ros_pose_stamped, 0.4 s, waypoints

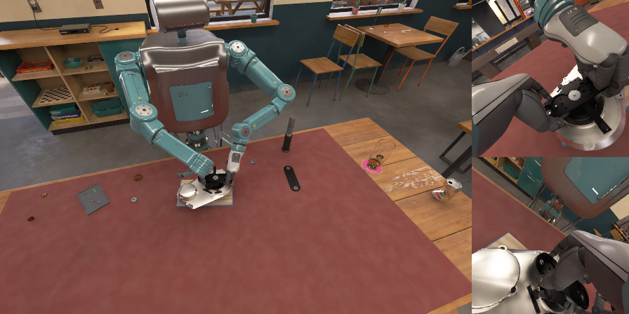R 451 -31 75, 0 0 -100, -96 26 0, 27, tips 15 18 124, 15 75 125, 6 45 63. L 481 69 74, -7 -26 -96, -96 27 0, 27, tips 15 -19 124, 15 -75 125, 6 -45 63. Base. Camera 1100 -89 850, -67 22 -71, 30 95 1
right_pose: {position: {x: 0.4514, y: -0.0311, z: 0.0745}, orientation: {x: 0.606, y: -0.795, z: 0.002, w: 0.001}}
right_gripper: {position: 0.0271}
right_thumb: {thumb_x: 0.0145, thumb_y: 0.0177, thumb_z: 0.1242}
right_index: {index_x: 0.0149, index_y: 0.0749, index_z: 0.1252}
right_middle: {middle_x: 0.0061, middle_y: 0.0448, middle_z: 0.0629}
left_pose: {position: {x: 0.4806, y: 0.0688, z: 0.0736}, orientation: {x: 0.600, y: -0.789, z: 0.082, w: 0.106}}
left_gripper: {position: 0.0266}
left_thumb: {thumb_x: 0.0149, thumb_y: -0.0185, thumb_z: 0.1244}
left_index: {index_x: 0.0149, index_y: -0.0754, index_z: 0.1252}
left_middle: {middle_x: 0.0063, middle_y: -0.0448, middle_z: 0.0629}
base: {forward: 0.0000, left: 0.0000, turn_left: 0.000}

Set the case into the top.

right_pose: {position: {x: 0.4508, y: -0.0310, z: 0.0730}, orientation: {x: 0.607, y: -0.794, z: 0.002, w: 0.001}}
right_gripper: {position: 0.0121}
right_thumb: {thumb_x: 0.0145, thumb_y: 0.0367, thumb_z: 0.1201}
right_index: {index_x: 0.0174, index_y: 0.0580, index_z: 0.1221}
right_middle: {middle_x: 0.0061, middle_y: 0.0449, middle_z: 0.0628}
left_pose: {position: {x: 0.4798, y: 0.0691, z: 0.0722}, orientation: {x: 0.600, y: -0.789, z: 0.082, w: 0.106}}
left_gripper: {position: 0.0117}
left_thumb: {thumb_x: 0.0171, thumb_y: -0.0396, thumb_z: 0.1203}
left_index: {index_x: 0.0173, index_y: -0.0566, index_z: 0.1216}
left_middle: {middle_x: 0.0063, middle_y: -0.0448, middle_z: 0.0628}
